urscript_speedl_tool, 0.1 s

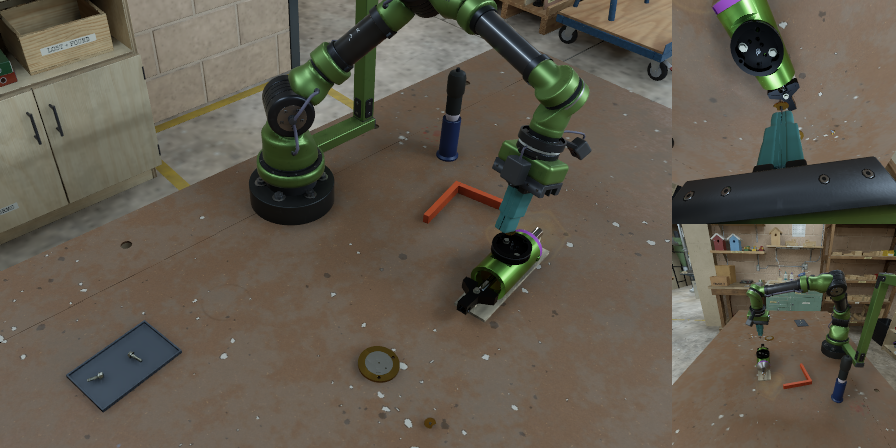R 270 701 814, -23 95 -20, 59 -2 -81, 0. Camera 871, 0 65 76, 100 0 0

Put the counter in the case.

speedl(in_tool([0.168, -0.054, 0.032, -0.06, -0.87, -0.25]), a=5)
rq_move(255)
